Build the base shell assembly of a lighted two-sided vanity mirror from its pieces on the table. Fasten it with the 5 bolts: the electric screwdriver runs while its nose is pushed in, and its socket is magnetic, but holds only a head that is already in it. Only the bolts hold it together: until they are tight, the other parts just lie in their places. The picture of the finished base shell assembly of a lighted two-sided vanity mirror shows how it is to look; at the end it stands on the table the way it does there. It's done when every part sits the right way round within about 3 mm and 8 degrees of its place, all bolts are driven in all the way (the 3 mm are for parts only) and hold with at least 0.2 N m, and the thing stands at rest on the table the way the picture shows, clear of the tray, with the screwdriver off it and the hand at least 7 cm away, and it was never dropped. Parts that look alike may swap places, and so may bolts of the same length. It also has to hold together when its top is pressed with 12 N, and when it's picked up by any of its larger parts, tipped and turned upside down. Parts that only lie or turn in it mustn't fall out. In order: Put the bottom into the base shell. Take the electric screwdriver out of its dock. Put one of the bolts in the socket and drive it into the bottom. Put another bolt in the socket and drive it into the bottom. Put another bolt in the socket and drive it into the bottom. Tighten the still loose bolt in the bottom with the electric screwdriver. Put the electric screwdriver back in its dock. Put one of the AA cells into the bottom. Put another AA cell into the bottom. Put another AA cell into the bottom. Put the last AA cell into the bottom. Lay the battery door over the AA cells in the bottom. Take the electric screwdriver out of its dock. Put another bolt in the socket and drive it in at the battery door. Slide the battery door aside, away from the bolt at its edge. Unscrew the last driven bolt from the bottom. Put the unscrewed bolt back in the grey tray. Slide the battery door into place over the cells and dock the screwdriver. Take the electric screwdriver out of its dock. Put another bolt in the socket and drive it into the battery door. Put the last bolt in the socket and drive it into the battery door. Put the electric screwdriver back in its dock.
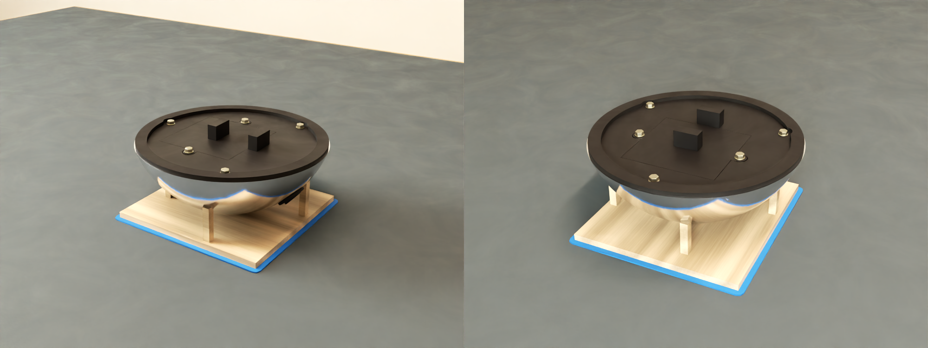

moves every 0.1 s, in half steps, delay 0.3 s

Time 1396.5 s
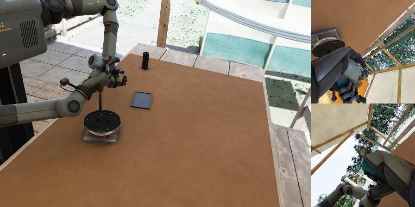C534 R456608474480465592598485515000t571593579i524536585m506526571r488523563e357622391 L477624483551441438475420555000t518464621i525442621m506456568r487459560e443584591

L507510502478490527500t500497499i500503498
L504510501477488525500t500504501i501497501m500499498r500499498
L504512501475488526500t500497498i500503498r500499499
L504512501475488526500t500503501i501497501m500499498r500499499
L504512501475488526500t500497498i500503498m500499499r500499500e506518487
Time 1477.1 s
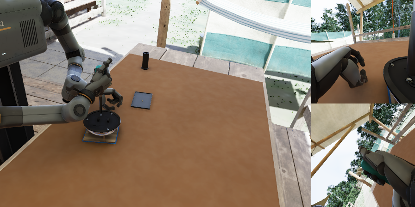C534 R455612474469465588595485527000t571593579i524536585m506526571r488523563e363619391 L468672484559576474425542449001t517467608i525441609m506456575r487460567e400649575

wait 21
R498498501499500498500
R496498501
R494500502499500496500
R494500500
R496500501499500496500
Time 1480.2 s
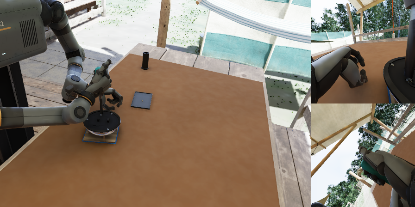C534 R454614475468466588595482527000t571593579i524536585m506526571r488523563e362620392 L468672484559576474425542449001t517467608i525441609m506456575r487460567e400649575

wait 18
R497500499
hold
R499502498
R499502498
hold
R498502501
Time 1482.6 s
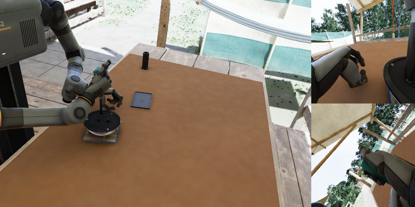C534 R454614474468466588595482527000t571593579i524536585m506526571r488523563e362620392 L468672484559576474425542449001t517467608i525441609m506456575r487460567e400649575

R498504501
R500498500
hold
hold
hold
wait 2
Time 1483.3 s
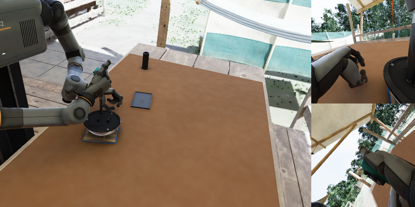C534 R454614474468466588594482527000t571593579i524536585m506526571r488523563e362620392 L468672484559576474425542449001t517467608i525441609m506456575r487460567e400649575

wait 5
R500500500
hold
R501502502
hold
R499500503
R498500501
hold
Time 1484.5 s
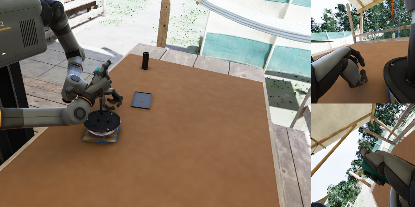C534 R454614474468466588594482527000t571593579i524536585m506526571r488523563e363620392 L468672484559576474425542449001t517467608i525441609m506456575r487460567e400649575

R497500499
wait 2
R499498498
hold
R501500497
hold
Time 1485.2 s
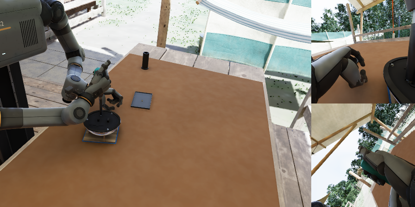C534 R453614474468466589594482528000t571593579i524536585m506526571r488523563e362620392 L468672484559576474425542449001t517467608i525441609m506456575r487460567e400649575

R502498499
hold
R503500501
R499500503
hold
R498498501
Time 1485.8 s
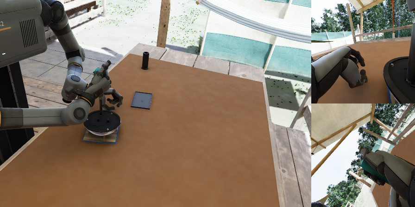C534 R454614474468466588595482527000t571593579i524536585m506526571r488523563e362620392 L468672484559576474425542449001t517467608i525441609m506456575r487460567e400649575

hold
hold
hold
hold
hold
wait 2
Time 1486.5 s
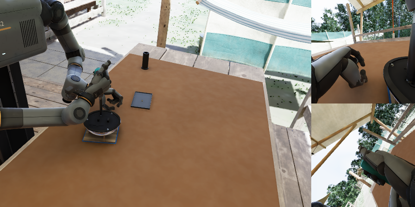C534 R454614474468466588595482527000t571593579i524536585m506526571r488523563e362620392 L468672484559576474425542449001t517467608i525441609m506456575r487460567e400649575

hold
hold
hold
hold
hold
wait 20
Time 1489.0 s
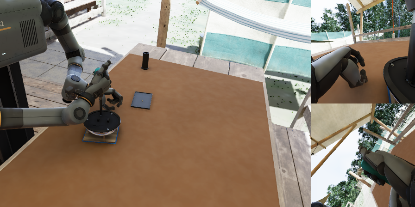C534 R454614474468466588595482527000t571593579i524536585m506526571r488523563e362620392 L468672484559576474425542449001t517467608i525441609m506456575r487460567e400649575

hold
hold
hold
hold
hold
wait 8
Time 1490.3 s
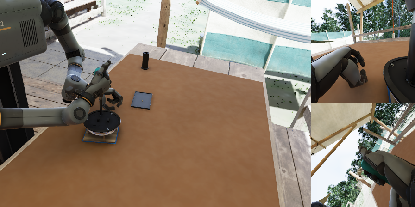C534 R454614474468466588595482527000t571593579i524536585m506526571r488523563e362620392 L468672484559576474425542449001t517467608i525441609m506456575r487460567e400649575

hold
hold
hold
hold
hold
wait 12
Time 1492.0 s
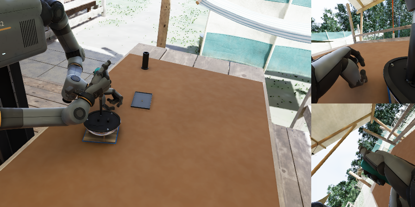C534 R454614474468466588595482527000t571593579i524536585m506526571r488523563e362620392 L468672484559576474425542449001t517467608i525441609m506456575r487460567e400649575

hold
hold
hold
hold
hold
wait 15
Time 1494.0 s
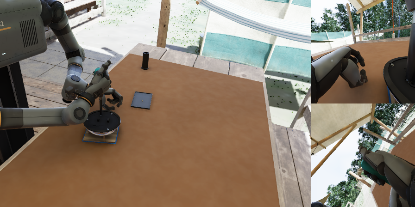C534 R454614474468466588595482527000t571593579i524536585m506526571r488523563e362620392 L468672484559576474425542449001t517467608i525441609m506456575r487460567e400649575

hold
hold
hold
hold
hold
hold
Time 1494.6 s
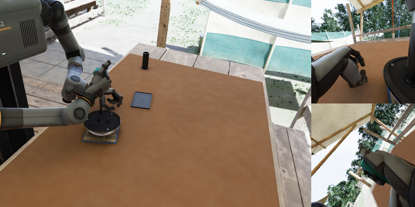C534 R454614474468466588595482527000t571593579i524536585m506526571r488523563e362620392 L468672484559576474425542449001t517467608i525441609m506456575r487460567e400649575

hold
hold
hold
hold
hold
hold
hold
R498500501
R499502503
hold
R500502500
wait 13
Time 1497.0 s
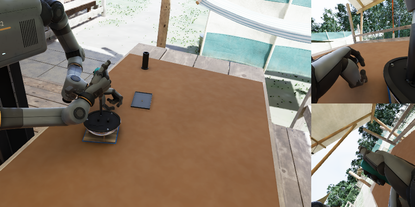C534 R453614474468467589594482528000t571593579i524536585m506526571r488523563e362620392 L468672484559576474425542449001t517467608i525441609m506456575r487460567e400649575

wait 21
Lt500501500i500499500
L500486500499504503500
L500468500497510503500
L497458499494516506500t500503500i500497500
L497456497493520509500t500502500i500499500
L495456493491524512500t500505500i500495500
L493458492490528512500t500501500i500499500e515472541
L492462490490532512500t500504500i500496500
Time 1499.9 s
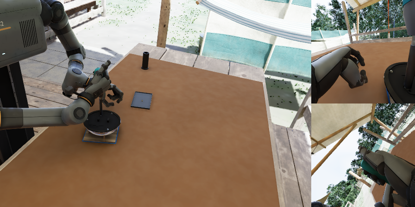C534 R453614474468467589594482527000t571593579i524536585m506526571r488523563e362620392 L467664484552578465417536456005t517469607i525438609m506456575r487460567e401646580

L492466488490532512500
L491470486488532513500
L491476486488532515500
L492480488490532514500e522458537
L492482488490532512500
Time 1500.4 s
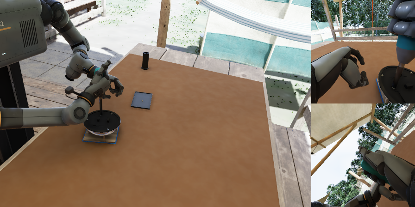C534 R453614474468467589594482528000t571593579i524536585m506526571r488523563e362620392 L464655481533578447406524477011t517473607i526434609m506456575r487460567e404640589

L492486488488530513500
L493490487488530513500
L494494489490526512500
L497498491493524511500
L497502492494522508500
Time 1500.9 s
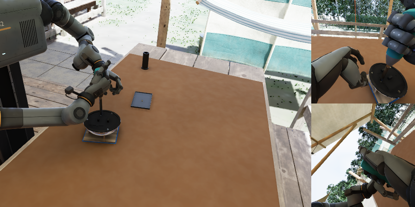C534 R453614474468467589594482527000t571593579i524536585m506526571r488523563e362620392 L460649477505574433401510504012t517473607i526434609m506456575r487460567e408629598

L498504494494518506500
L499506498494512506500
R500500500 L502506499496510506500
L502504499
hold
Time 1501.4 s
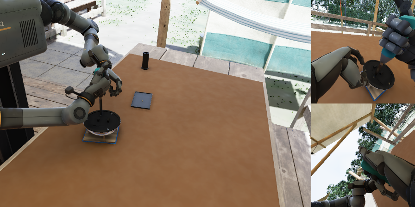C534 R453614474468467589594482527000t571593579i524536585m506526571r488523563e362620392 L458649476485569429403503523012t517473607i526434609m506456575r487460567e414620602

hold
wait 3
Le510486503
Le527460505
Le538442506
Le540438500
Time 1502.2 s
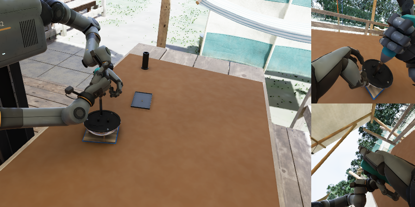C534 R453614474468467589594482528000t571593579i524536585m506526571r488523563e362620392 L458650476481568429404501526012t517473607i526434609m506456575r487460567e417616603

Le537440497
Le534444494
L500500500e531446493
Le528450490
Le528452488
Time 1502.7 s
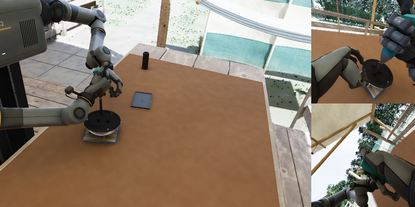C534 R454614474468467589594482527000t571593579i524536585m506526571r488523563e362620392 L458650476482568429404501526012t517473607i526434609m506456575r487460567e427601603

Le525456487
Le521460488
hold
hold
hold
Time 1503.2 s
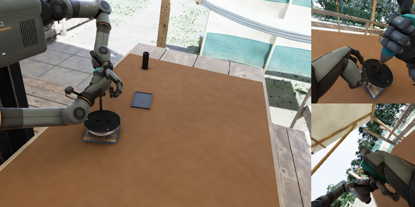C534 R453614475468467589594482528000t571593579i524536585m506526571r488523563e362620392 L458650476482568429404501526012t517473607i526434609m506456575r487460567e433591601

hold
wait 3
Lt500503504i500495506m500500505
Lt500514513i501482514m500497522
Lt500528515i503468514m500468544
Lt500534509i503468507m500442542
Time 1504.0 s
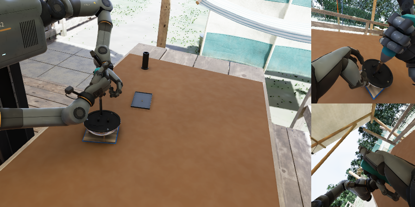C534 R453614474468467589594482528000t571593579i524536585m506526571r488523563e362620392 L458650476481568429404501527012t517474608i526434609m506456575r487460567e434588600

Li502482501m500442525
Li501494499m500468505
Li500497499m500487499
Lt500502500
hold
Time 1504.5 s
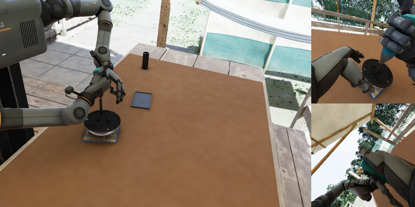C534 R453614474468467589594482528000t571593579i524536585m506526571r488523563e362620392 L458650476481568429404501527095t517510622i529396624m506400625r487460567e434588600

Lt500501500
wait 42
Lt500498501i500502501m500503501
R500500500 L498506494t500495501i499505501m500506500
R500498500 L496514489t500494501i499506501m500507500
R500496500 L495518485t500491501i499509501m500511500
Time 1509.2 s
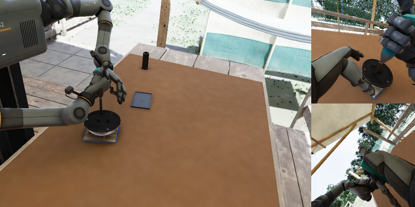C534 R453614474468467589594482528000t571593579i524536585m506526571r488523563e362620392 L458650476481568429404501527096t517513622i529393623m506393624r487460567e434588600

R500494500 L494518483t500491500i499509499m500513500
L493512481t500488500m500512500
R499496503 L493504481t500487500i499507499m500512500
R497496503 L493498481t500486500i499509500m500512500
R497498503 L491498480t500487500i499512500m500511500
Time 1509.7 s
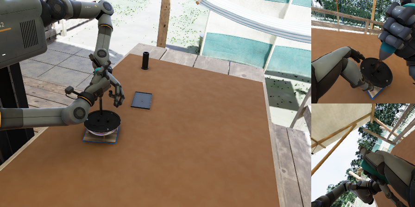C534 R454614474468466589595482527000t571593579i524536585m506526571r488523563e362620392 L457653473481568429404501527079t517502623i528406626m506406625r487460567e436593598

L491500480t500489500i499511500m500512500
L491500480t500490500i499511500m500505500
L495500485t500492500i500505500m500505500
L496500489t500498500i499506500m500505500
R500500500 L497500492t500498500i500505500
